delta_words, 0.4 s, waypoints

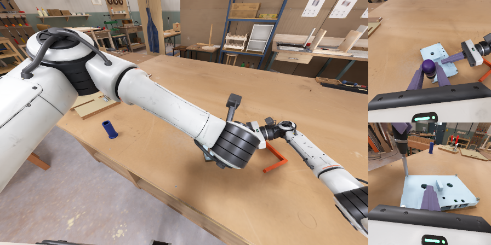R 197 481 391, -90 41 13, 14 0 99, 0. L 107 338 311, 10 68 73, 99 -1 -13, 34. Base. Camera 527, 0 68 73, 100 0 0

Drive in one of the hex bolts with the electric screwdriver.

R right 1 down 5 near 1 tipright 1 L left 1 down 11 near 2 tipnear 1 close 10 B500500500
